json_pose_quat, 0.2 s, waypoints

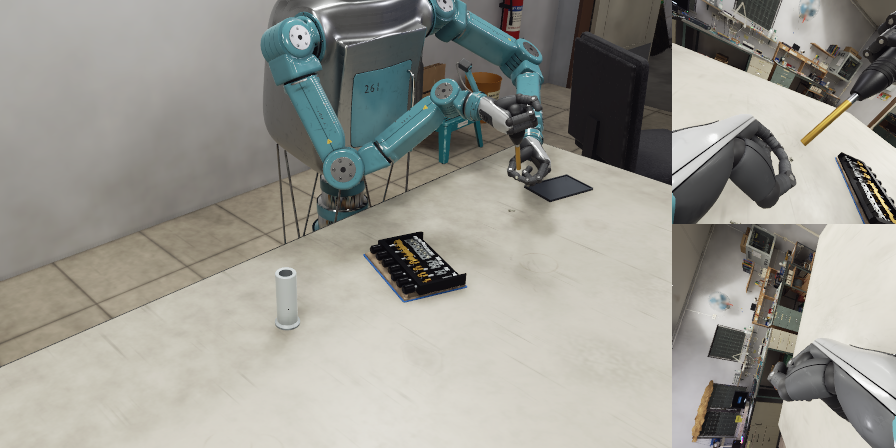R 576 38 317, 73 62 28, 68 -61 -42, 0, tips 36 63 103, 20 34 72, 5 34 71. L 494 91 103, -1 -91 -41, -99 -4 11, 0, tips 18 -41 105, 19 -53 107, 6 -45 63. Base. Camera 1350 -1232 823, -65 58 -48, 67 75 0
{"right": {"position": [0.576, 0.038, 0.317], "rotation": [0.435, -0.597, -0.077, -0.669], "gripper": 0.000, "thumb": [0.036, 0.063, 0.103], "index": [0.020, 0.034, 0.072], "middle": [0.005, 0.034, 0.071]}, "left": {"position": [0.494, 0.091, 0.103], "rotation": [0.410, 0.625, -0.560, 0.357], "gripper": 0.000, "thumb": [0.018, -0.041, 0.105], "index": [0.019, -0.053, 0.107], "middle": [0.006, -0.045, 0.063]}, "base": [0.000, 0.000, 0.000]}

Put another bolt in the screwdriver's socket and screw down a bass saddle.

{"right": {"position": [0.576, 0.038, 0.318], "rotation": [0.435, -0.599, -0.076, -0.668], "thumb": [0.034, 0.065, 0.101], "index": [0.022, 0.044, 0.057], "middle": [0.006, 0.044, 0.057]}, "left": {"position": [0.496, 0.087, 0.108], "rotation": [0.430, 0.628, -0.510, 0.400], "thumb": [0.018, -0.047, 0.102], "index": [0.020, -0.047, 0.104]}}
